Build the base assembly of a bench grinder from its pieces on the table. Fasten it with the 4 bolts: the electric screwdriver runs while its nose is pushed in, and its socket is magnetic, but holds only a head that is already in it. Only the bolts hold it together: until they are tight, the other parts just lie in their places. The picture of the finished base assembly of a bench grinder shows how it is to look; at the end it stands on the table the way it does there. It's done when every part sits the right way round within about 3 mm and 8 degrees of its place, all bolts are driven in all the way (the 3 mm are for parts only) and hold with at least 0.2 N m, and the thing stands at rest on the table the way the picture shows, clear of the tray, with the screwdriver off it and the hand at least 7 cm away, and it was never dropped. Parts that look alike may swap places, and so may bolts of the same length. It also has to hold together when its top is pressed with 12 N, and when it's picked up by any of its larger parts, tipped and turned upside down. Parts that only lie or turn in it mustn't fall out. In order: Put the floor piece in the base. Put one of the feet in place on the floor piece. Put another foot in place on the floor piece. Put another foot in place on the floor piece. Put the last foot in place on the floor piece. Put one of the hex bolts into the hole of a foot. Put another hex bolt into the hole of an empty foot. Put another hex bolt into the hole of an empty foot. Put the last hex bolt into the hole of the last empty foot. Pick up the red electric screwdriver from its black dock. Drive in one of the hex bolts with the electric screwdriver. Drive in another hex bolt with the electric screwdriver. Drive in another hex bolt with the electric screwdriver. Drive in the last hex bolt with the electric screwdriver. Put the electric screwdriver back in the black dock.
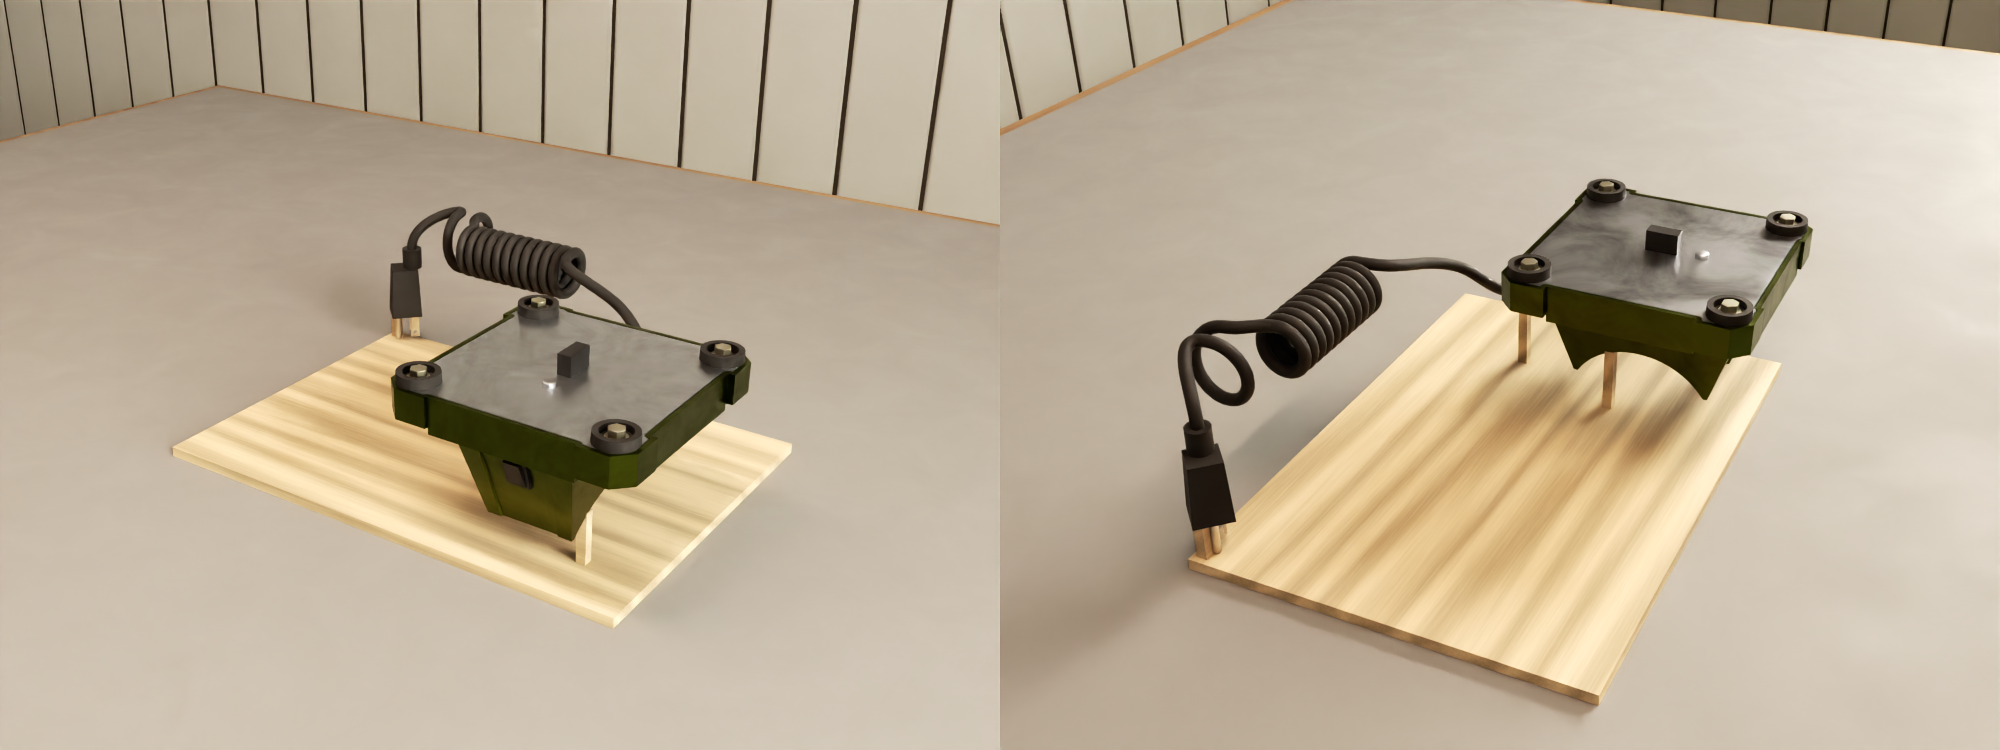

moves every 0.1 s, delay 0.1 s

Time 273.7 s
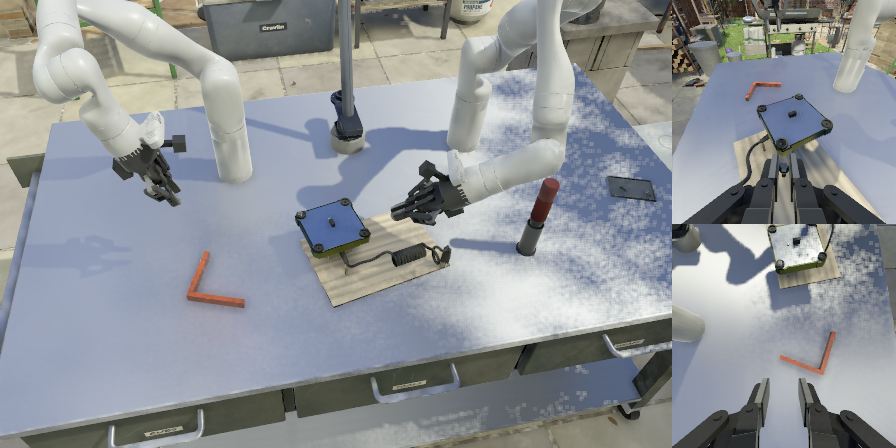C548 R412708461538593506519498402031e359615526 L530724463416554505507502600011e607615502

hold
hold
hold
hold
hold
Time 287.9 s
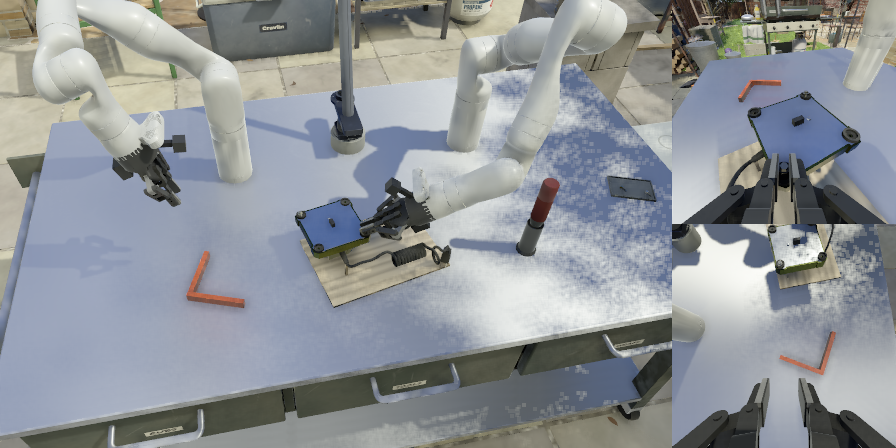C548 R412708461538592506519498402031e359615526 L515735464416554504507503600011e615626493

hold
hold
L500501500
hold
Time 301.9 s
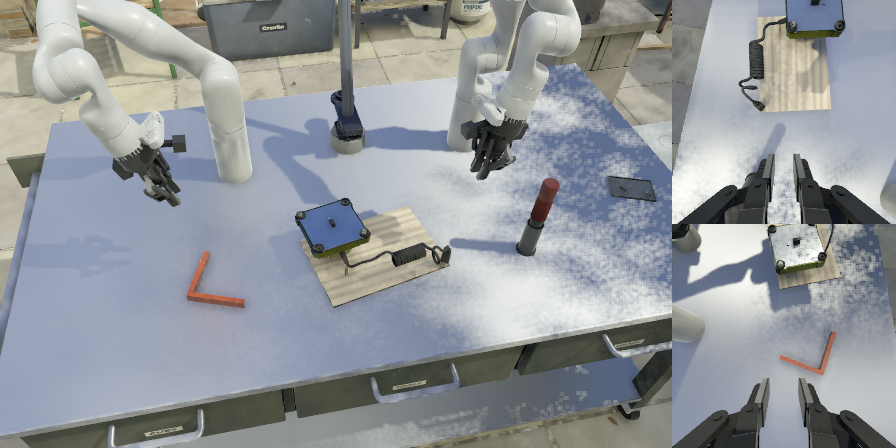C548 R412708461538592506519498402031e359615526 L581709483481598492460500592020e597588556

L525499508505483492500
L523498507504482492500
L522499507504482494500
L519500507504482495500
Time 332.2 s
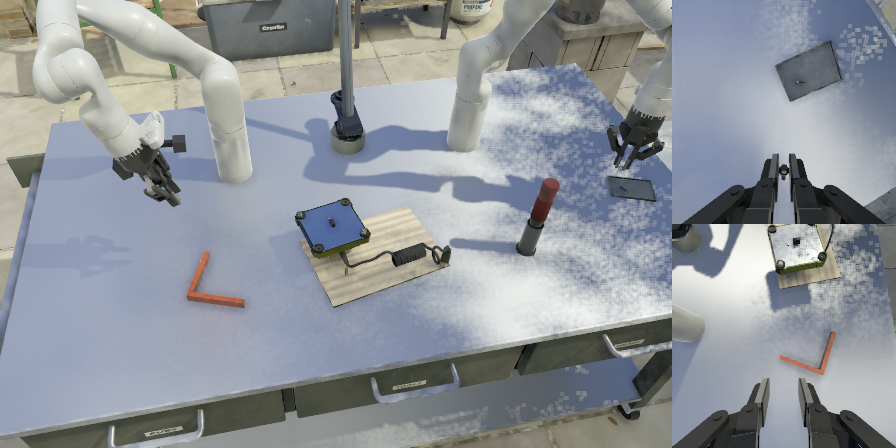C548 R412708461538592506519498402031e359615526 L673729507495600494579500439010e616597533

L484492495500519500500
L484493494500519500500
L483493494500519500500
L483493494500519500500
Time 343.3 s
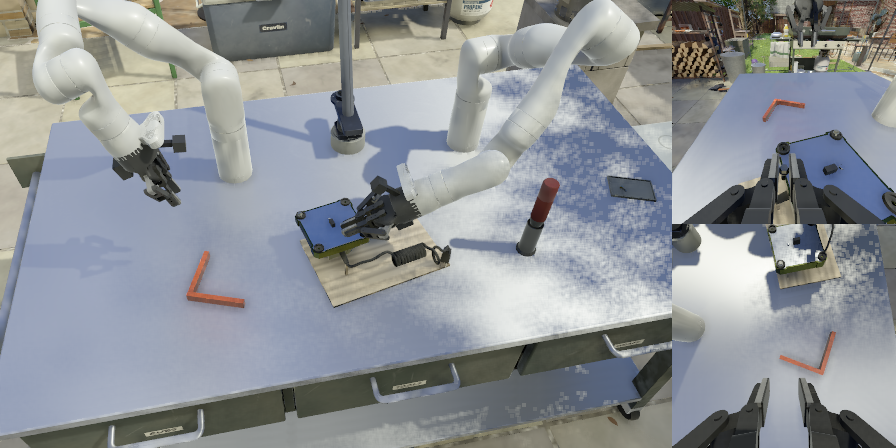C548 R412708461538592506519498402031e359615526 L504725454412546490488500599010e623631491

L481505498
L475507497
L473509497
L475509498
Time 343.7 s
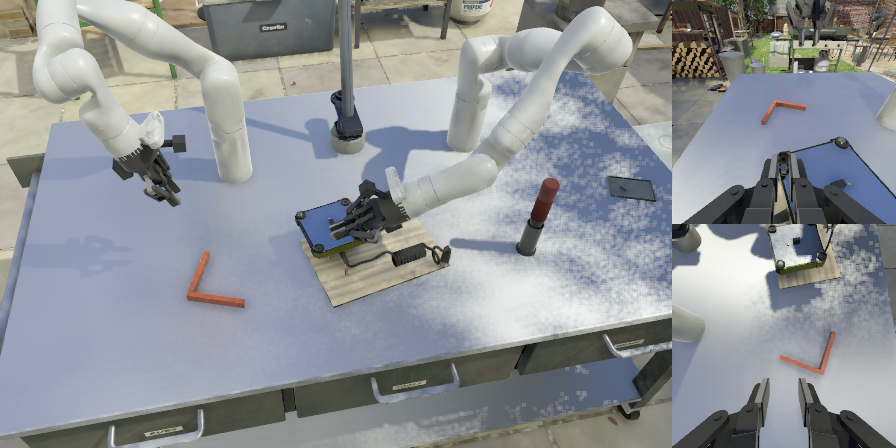C548 R412708461538593506519498402031e359615526 L495728453412546490489499599010e617636486

L483510498
L491510499
L497509499
L499504500
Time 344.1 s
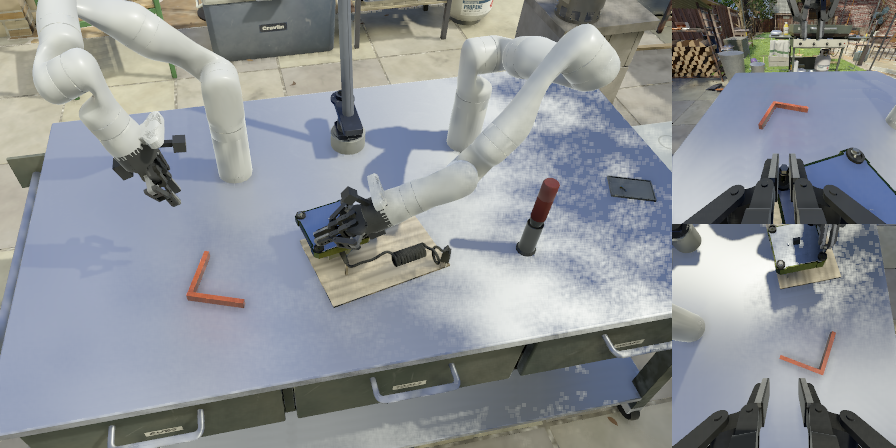C548 R412708461538593506519498402031e359615526 L489732453412546490489500599010e615642482

hold
hold
hold
hold
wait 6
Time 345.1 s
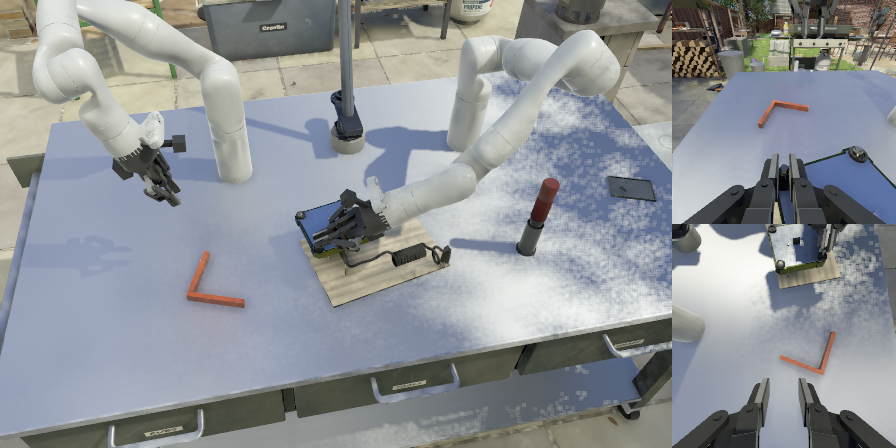C548 R412708461538592506519498402031e359615526 L489733452412546490488500599010e616642482

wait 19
L500501500
hold
L500502499
L500502499
L500503500
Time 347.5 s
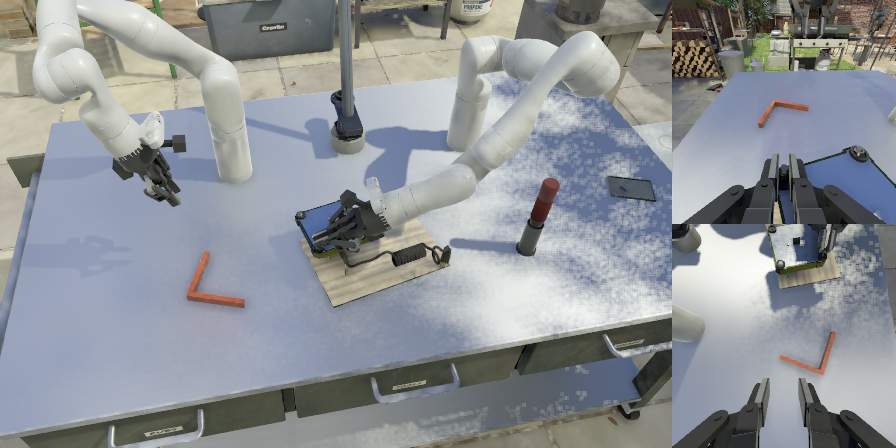C548 R412708461538592506519498402031e359615526 L489733452412546490488500599010e616643482

L500502500
L500502500
hold
hold
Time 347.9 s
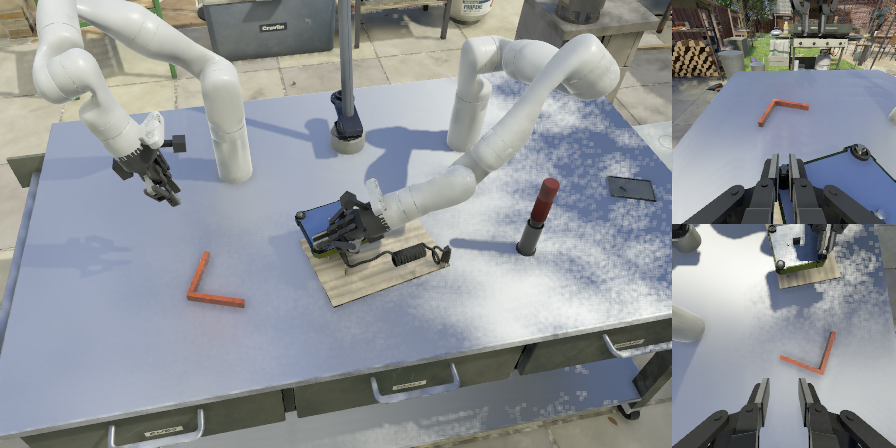C548 R412708461538592506519498402031e359615526 L489734452412546490488500599010e616644482

L499501500
hold
hold
L499500500
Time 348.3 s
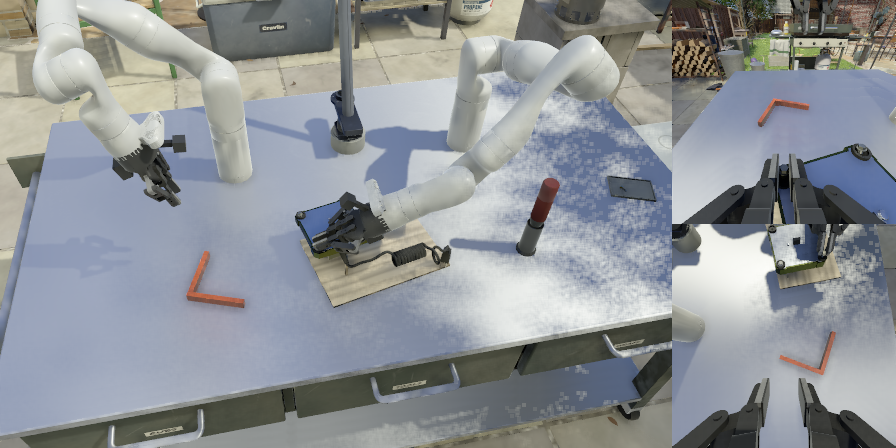C548 R412708461538592506519498402031e359615526 L488735452412546490488500599010e616644481

L499501500
hold
L500501500
L501501500
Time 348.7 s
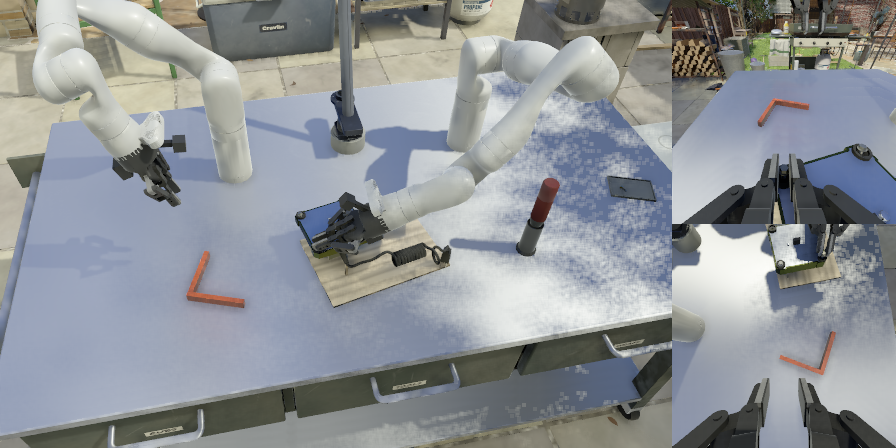C548 R412708461538592506519498402031e359615526 L488735452412546490488500599010e616644481

hold
L501501500
L500501500
hold
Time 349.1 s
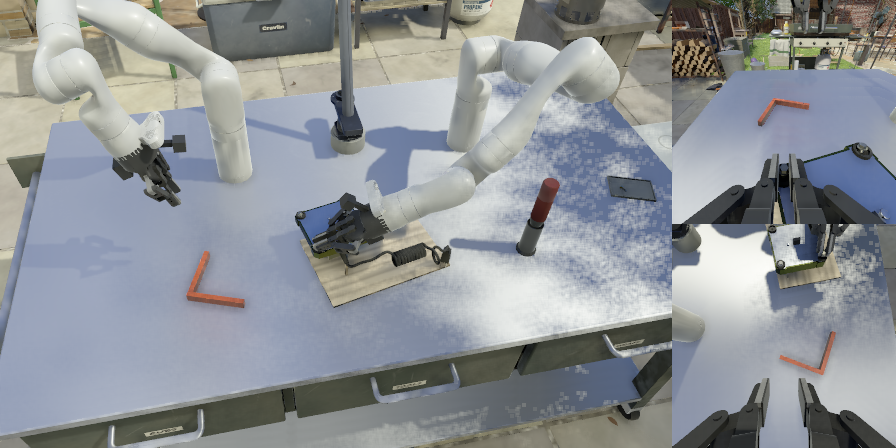C548 R412708461538592506519498402031e359615526 L488735452412546490488500599010e616645481

L499502500
hold
hold
hold
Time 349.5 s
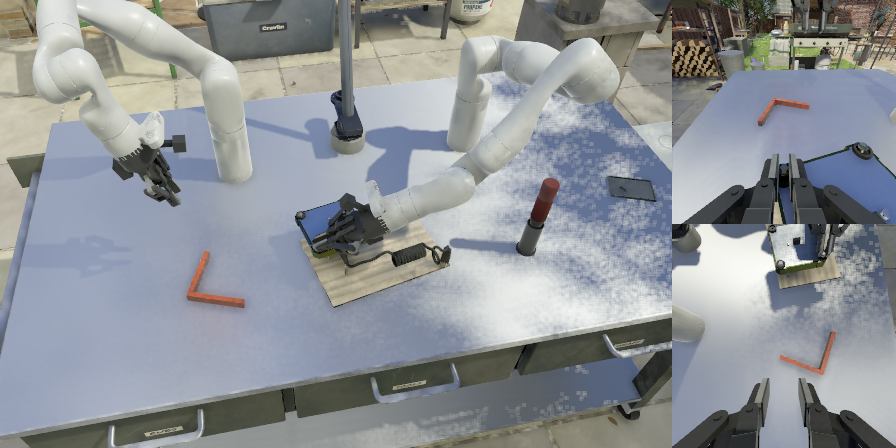C548 R412708461538592506519498402031e359615526 L488735452412546490488500599010e616645481

L500501500
hold
hold
L501501500
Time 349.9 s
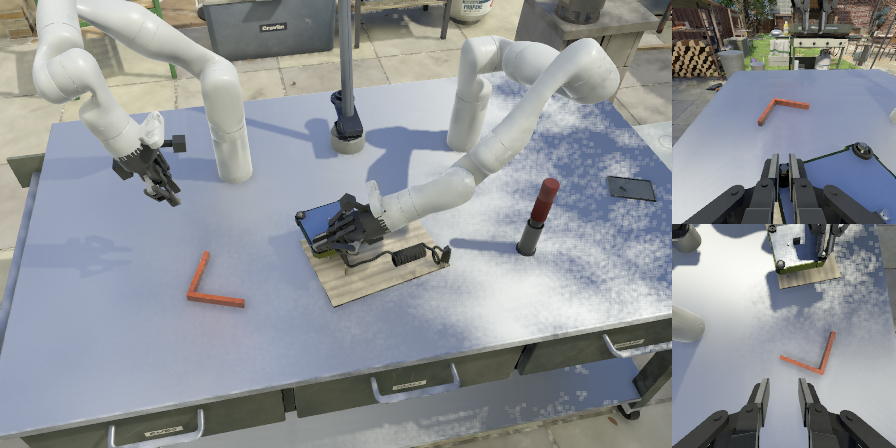C548 R412708461538592506519498402031e359615526 L488735452412546490488500599010e616645481

hold
hold
hold
hold
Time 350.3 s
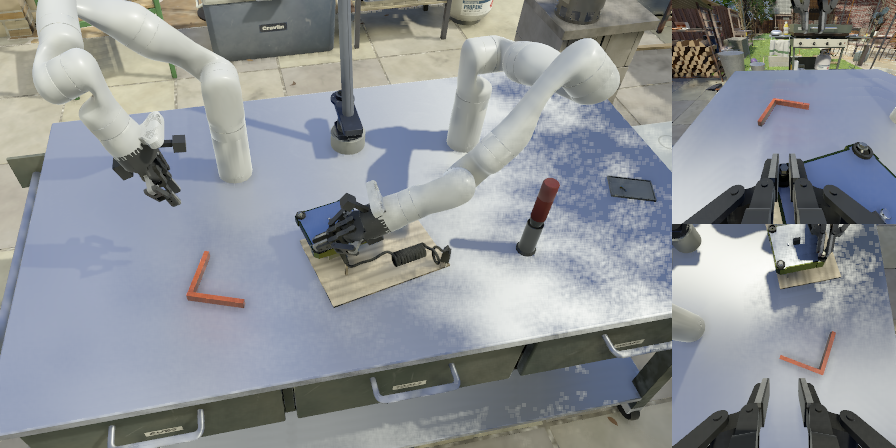C548 R412708461538592506519498402031e359615526 L488735452412546490489500599010e616645481

Le538546492
hold
hold
hold
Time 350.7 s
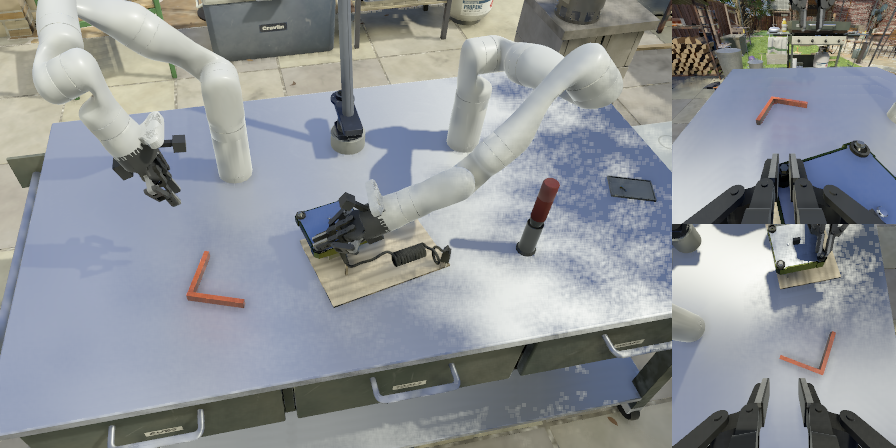C548 R412708461538592506519498402031e359615526 L489735453412547491489500599010e622651480

hold
hold
hold
hold
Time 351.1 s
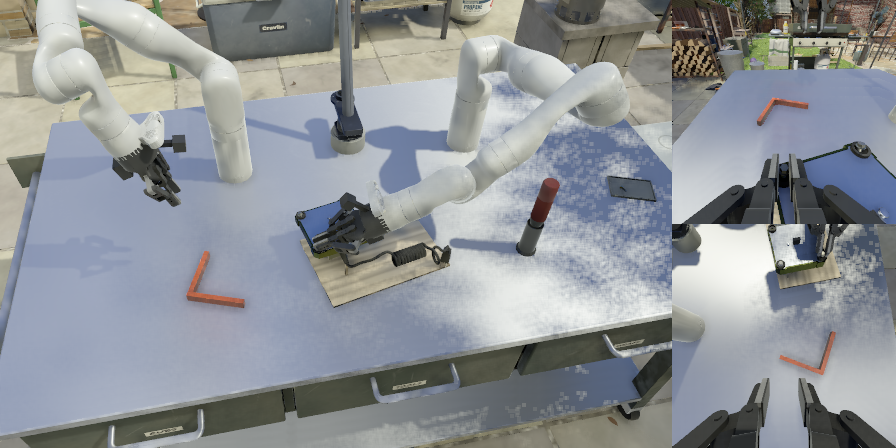C548 R412708461538592506519498402031e359615526 L489735453412546490489499599010e626657479

hold
hold
hold
hold
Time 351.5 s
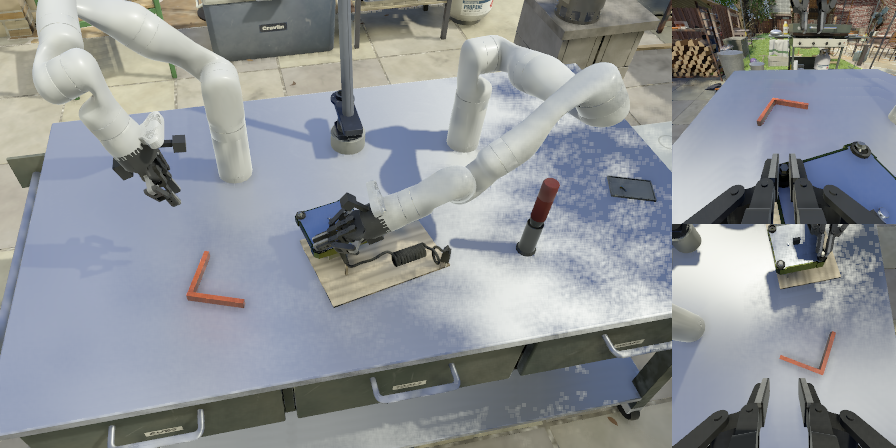C548 R412708461538592506519498402031e359615526 L489735453412546490489499599010e626657479

hold
hold
hold
hold
hold
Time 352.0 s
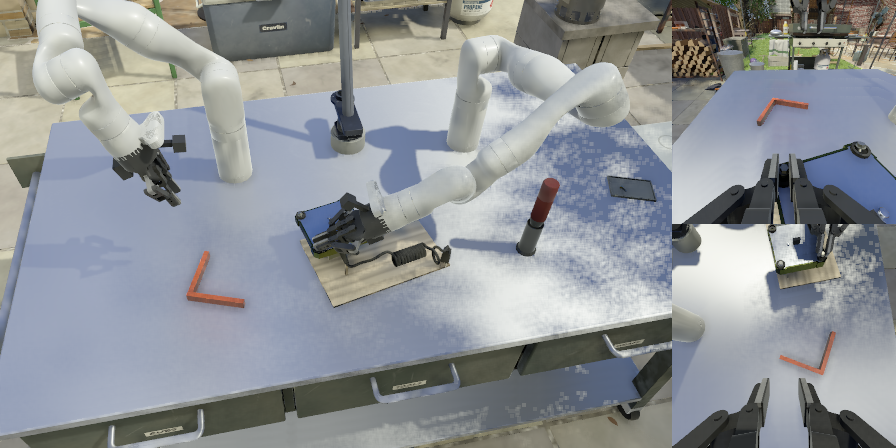C548 R412708461538592506519498402031e359615526 L489735453412546490489499599010e626657479

hold
hold
hold
hold
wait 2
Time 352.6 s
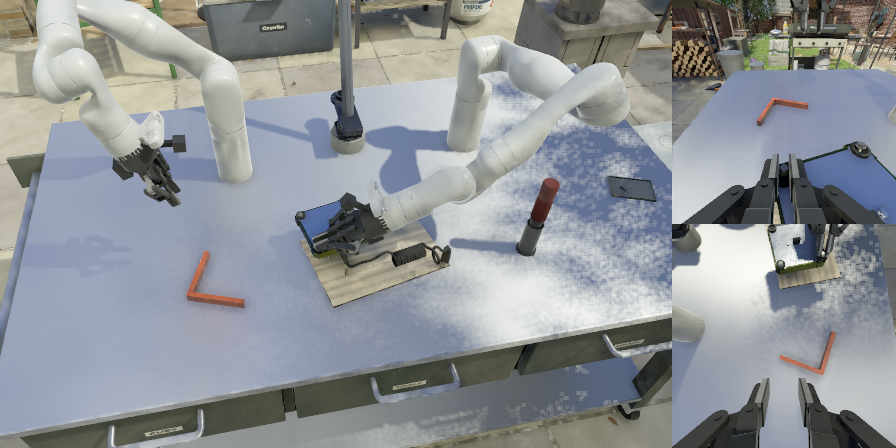C548 R412708461538592506519498402031e359615526 L489735453412546490489499599010e626657479

hold
hold
L500499498
L499498498500500500514
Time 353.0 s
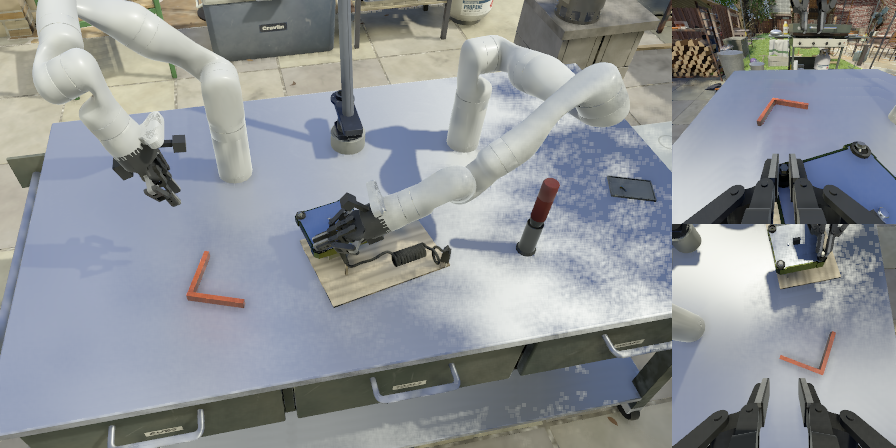C548 R412708461538592506519498402031e359615526 L489735453412546490489499599010e626657479

L499498499500500500505
hold
hold
hold
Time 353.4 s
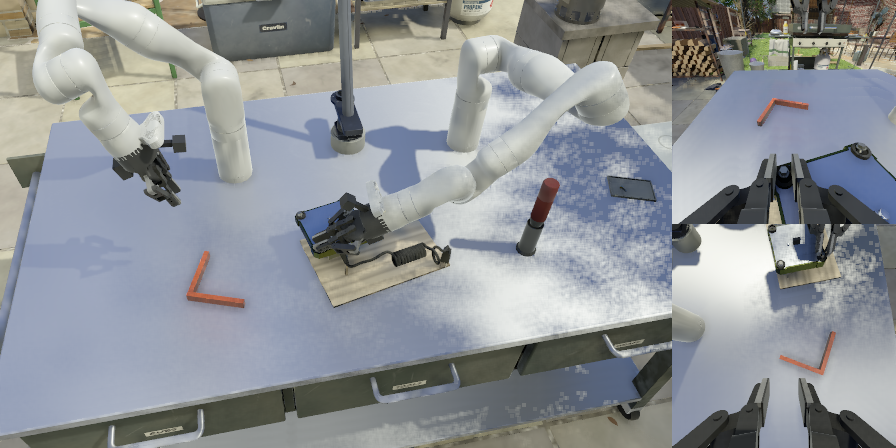C548 R412708461538592506519498402031e359615526 L488735452412546490489499599016e626656479

hold
hold
hold
hold
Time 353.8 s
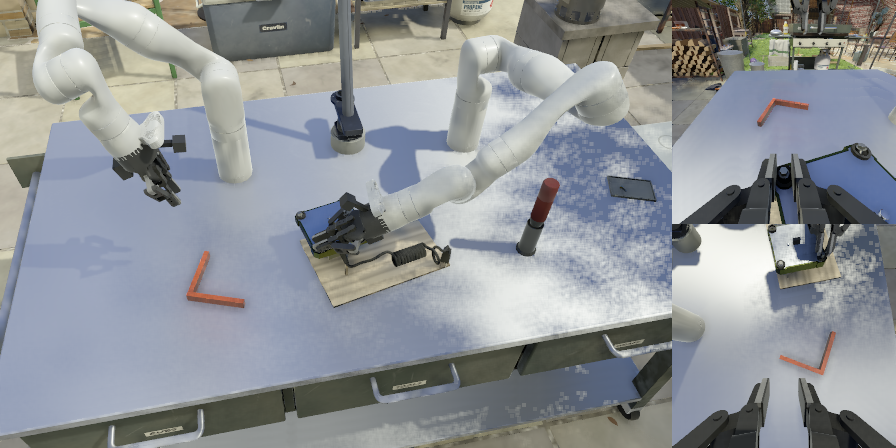C548 R412708461538592506519498402031e359615526 L488735452412546490489499599016e626656479

hold
hold
hold
hold
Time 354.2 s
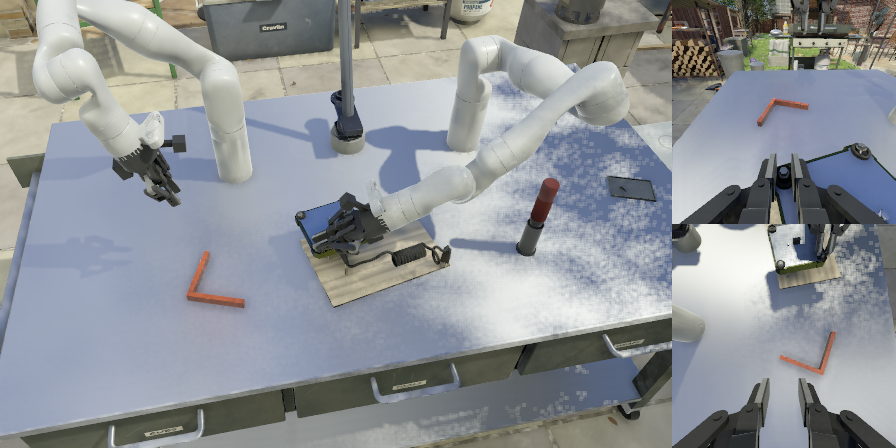C548 R412708461538592506519498402031e359615526 L488735452412546490489499599016e626656479

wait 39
L500496500
L500491500
L504483502500501499500
L510479505500502498500
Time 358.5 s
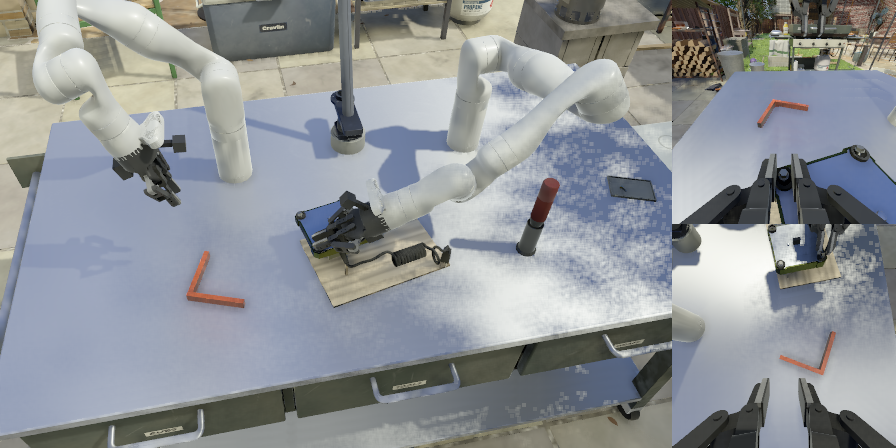C548 R412708461538592506519498402031e359615526 L488732453412546491489499599016e625652481

L519474508500503496500
L528474510500504494504
L535473513500505493500
L542477517501506492500
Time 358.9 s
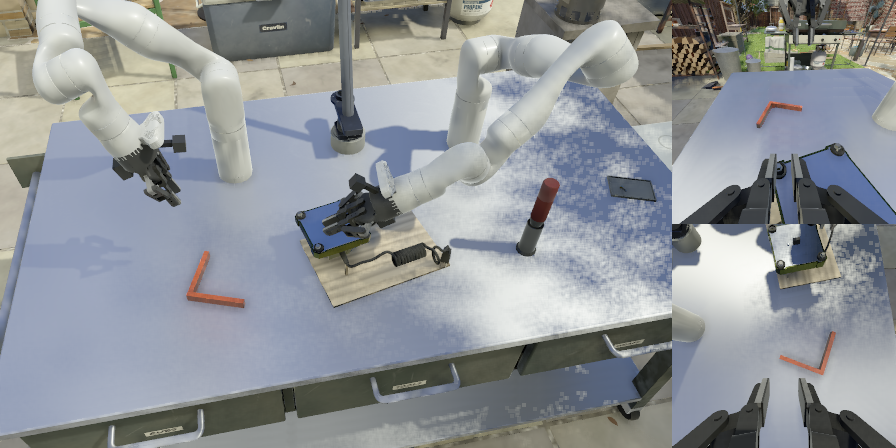C548 R412708461538592506519498402031e359615526 L498722456414552494493500600016e625631492

L545479518501507491500e496452541
L547481517500507491500
L547483517500508491500
L549486517500508491500
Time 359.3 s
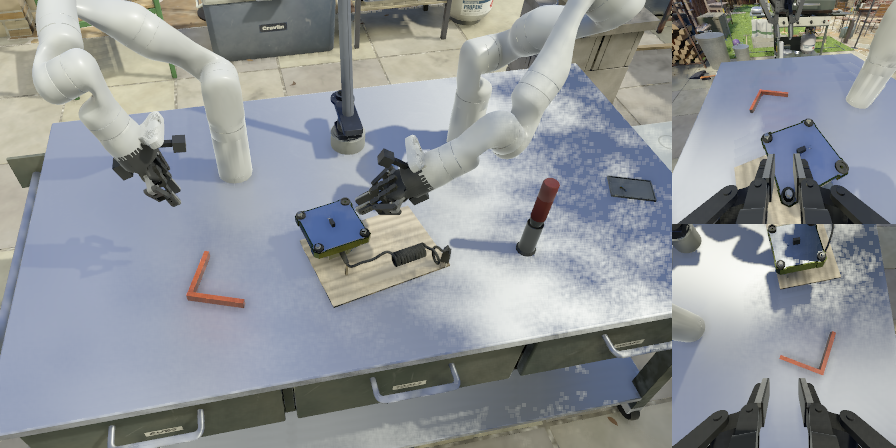C548 R412708461538592506519498402031e359616526 L517713464421562501502501600020e625614509

L549488518500507491500
L550491519500507491500
L550493520500507491500
L550494521500507491500
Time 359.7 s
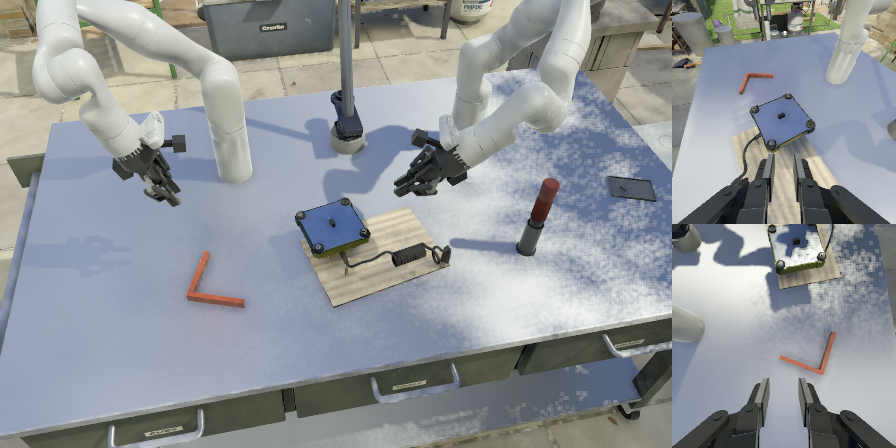C548 R412708461538592506519498402031e359616526 L538708471430571508512501599020e627605523

L550496521499508491500
L551499520499508491500
L553501520499507491500
L554501520499507491500
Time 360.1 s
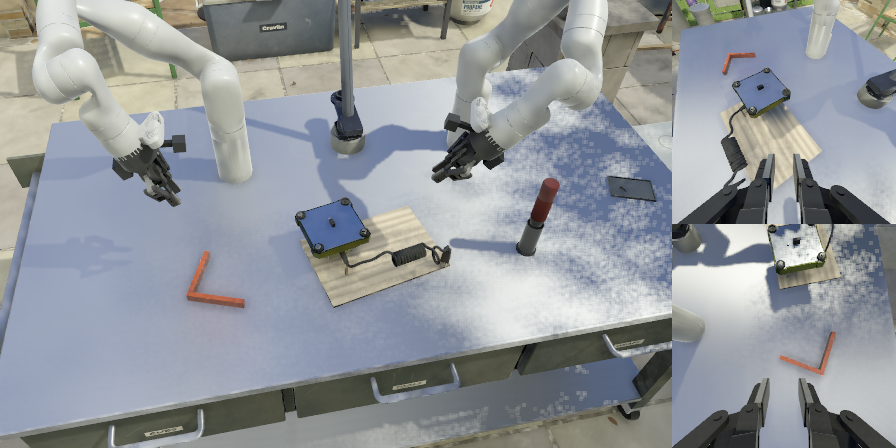C548 R412708461538592506519498402031e359616526 L560707480440579512521501598020e628600534

L554500520499507491500
L553500518499507491500e496492519
L551502518498507491500
L550503519498507491500
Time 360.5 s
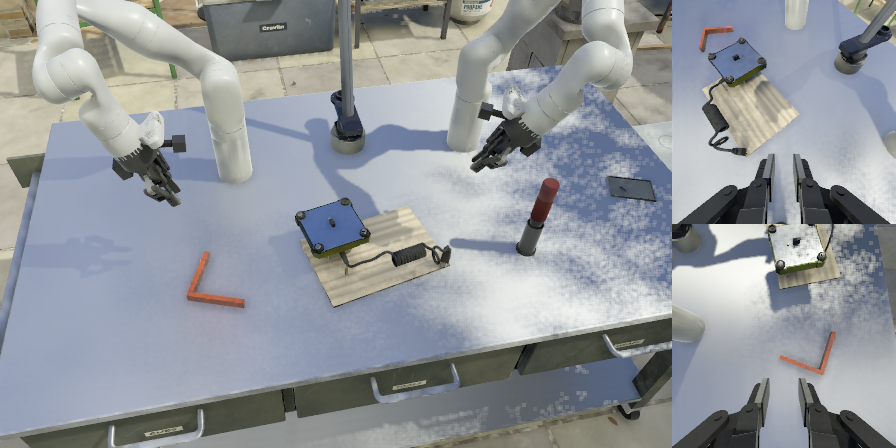C548 R412708461538592506519498402031e359616526 L583707488452586514530501595020e627596544

L550505520498507492500
L550506519497507492500
L549508519497507491500
L548507519497507491500
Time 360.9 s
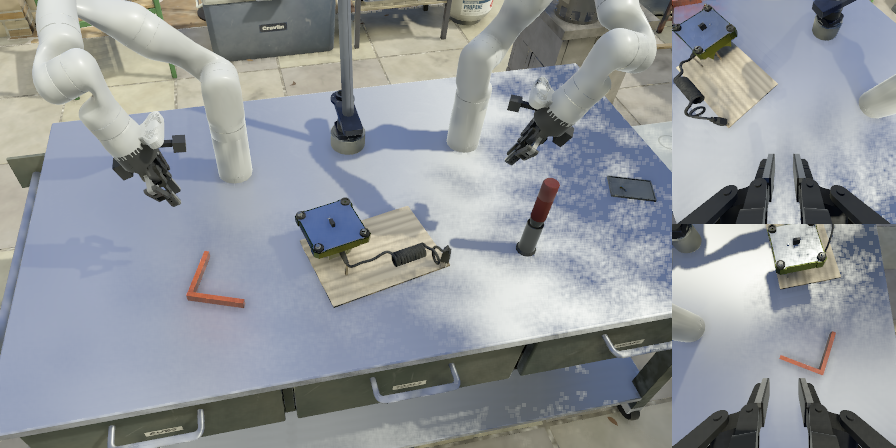C548 R412708461538592506519498402031e359615526 L604710496463592514539501592020e626594551

L549508519497507492500
L550509519497507492500
L550511518496507492500
L550513517496506492500
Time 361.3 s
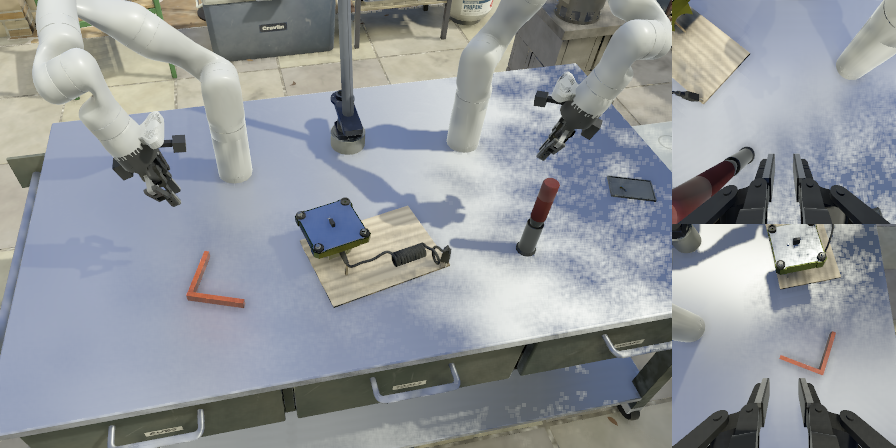C548 R412708461538592506519498402031e359615526 L625713503476596512549501587020e626593558

L550514517496506492500
L549514517496506492500
L548515518495506492500
L547517517495507492500
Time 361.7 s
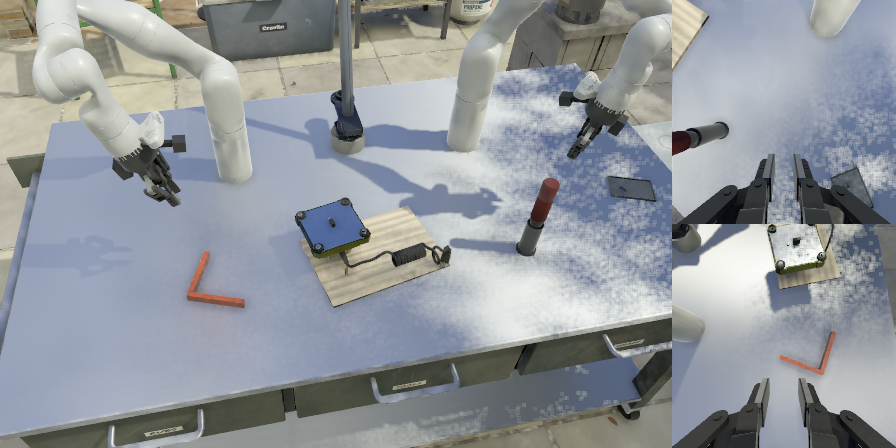C548 R412708461538592506519498402031e359615526 L647719510487599508556501583020e629593562

L547519517495507492500
L547521517495506492500
L545523517494506492500e520508516
L543524516494506493500e529512525
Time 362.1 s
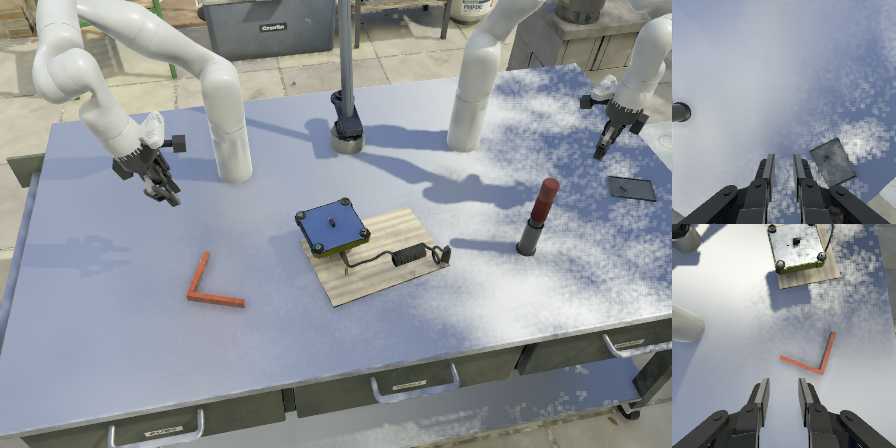C548 R412708461538592506519498402031e359616526 L668728517498600501564501577020e635596567

L542526515494506493500e535518530
L540529514494506493500e538522531
L533531512495505494500e536524529
L525530508495504495500e531523522
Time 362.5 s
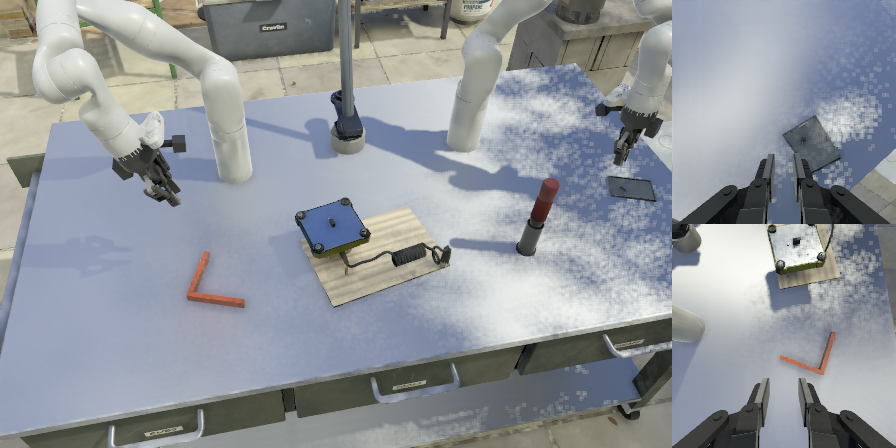C548 R412708461538592506519498402031e359616526 L685739523506600493571501571020e651605580

L516526505496503497500
L509522503498502498500
L504514501
L500508499
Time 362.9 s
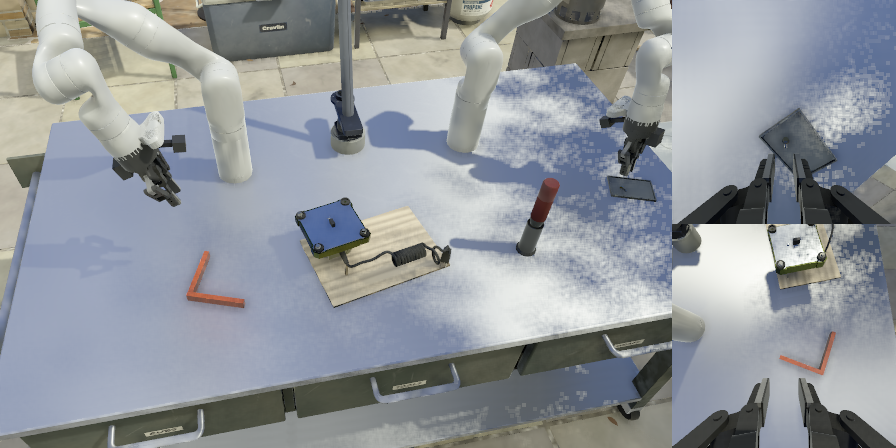C548 R412708461538592506519498402031e359615526 L692749525510599488574501568020e658611583

L499503500
hold
L500500500
hold
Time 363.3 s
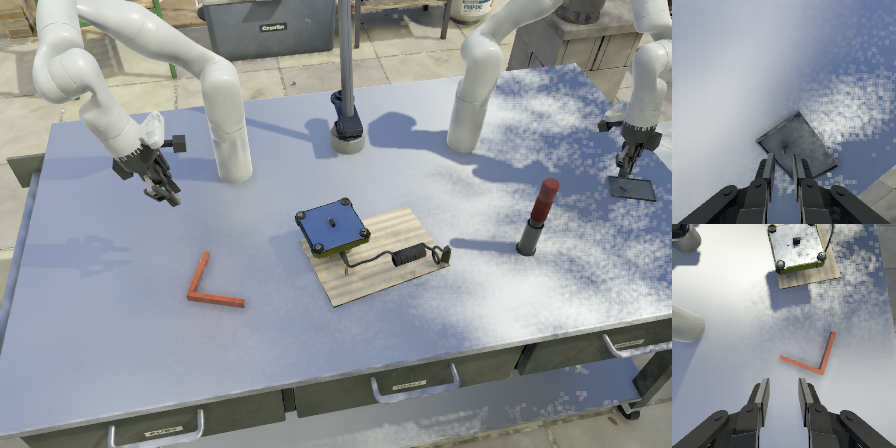C548 R412708461538592506519498402031e359615526 L692751525510599488573501568020e659611582

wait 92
L500501500500500500496
L500503500
L500507501
L500512501
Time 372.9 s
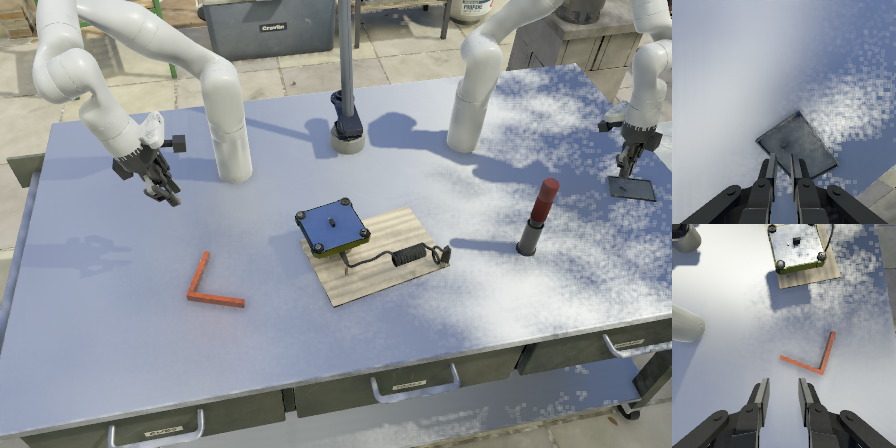C548 R412708461538592506519498402031e359615526 L692751525510599488573501568016e659611581

L500516501
L500517500
L500514501
L499511500
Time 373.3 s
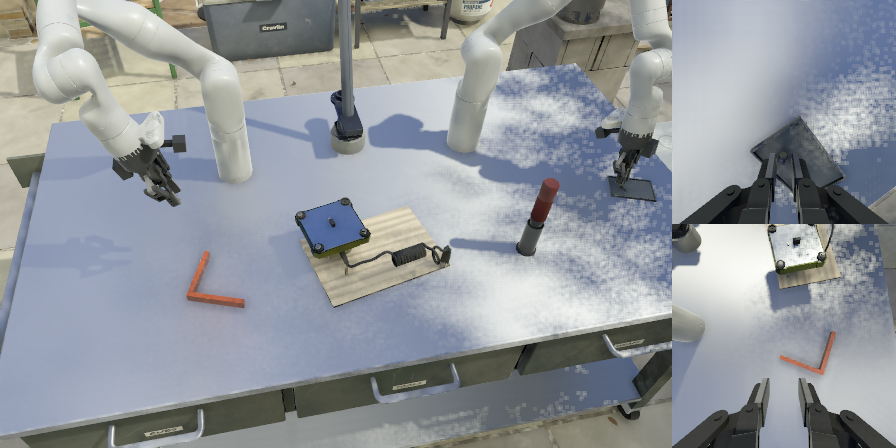C548 R412708461538593506519498402031e359615526 L692758525510599488573501568016e663614578

L501507500
L500505500
L500503500
hold
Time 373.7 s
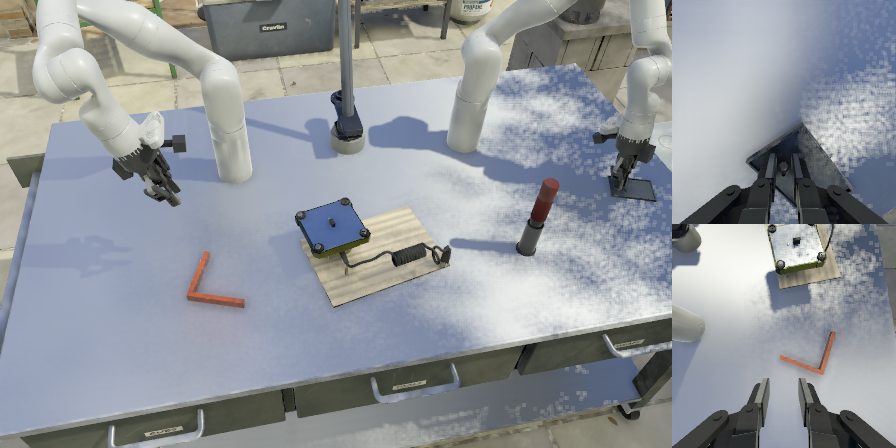C548 R412708461538593506519498402031e359615526 L692761526510599488573501568016e664615577

hold
hold
L500500500
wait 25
L500500500500500500491
hold
hold
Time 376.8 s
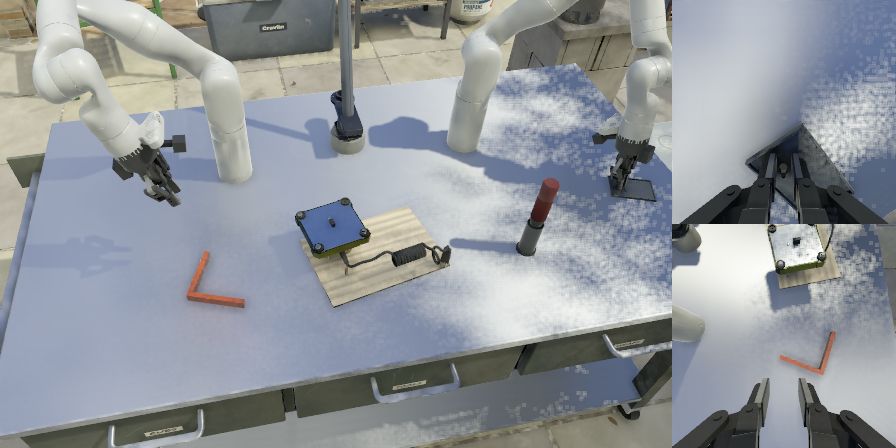C548 R412708461538592506519498402031e359615526 L692761525510599488573501568012e664615577

hold
hold
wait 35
L500497500
L499492500
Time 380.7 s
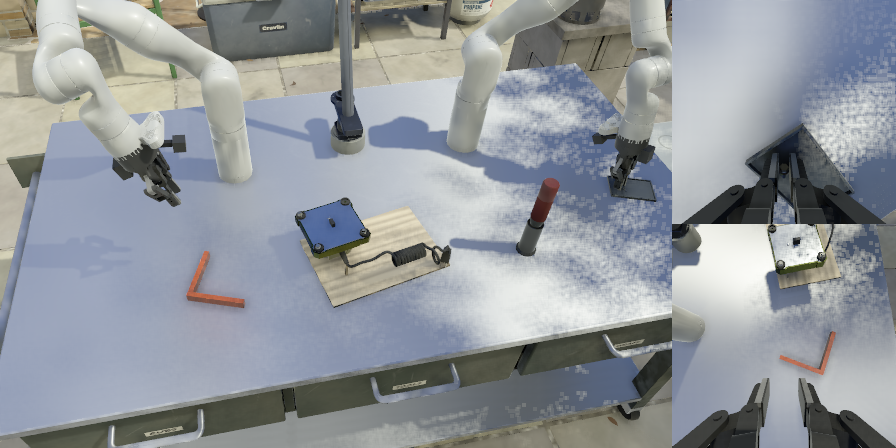C548 R412708461538592506519498402031e359615526 L692761525510599488573501568011e664615577

L498485500
L495480499501499501500
L488474497502498502500
L480472495504498504500
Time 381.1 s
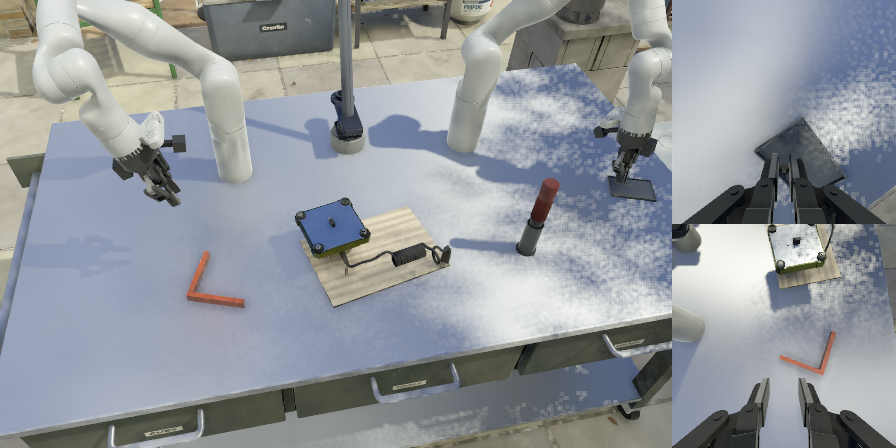C548 R412708461538592506519498402031e359615526 L689753525509599490572500569011e659611579

L471472492505496505500
L463474490506495507500
L457476489507495507500
L455479489507494508500
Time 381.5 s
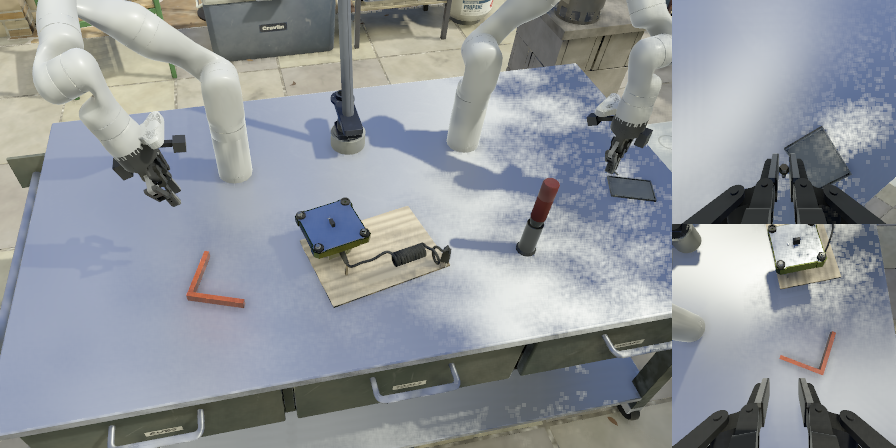C548 R412708461538593506519498402031e359615526 L674741522502600498568500574011e650604576

L453481489507494508500
L451483489507494509500
L450483487507494509500
L450484486506494509500
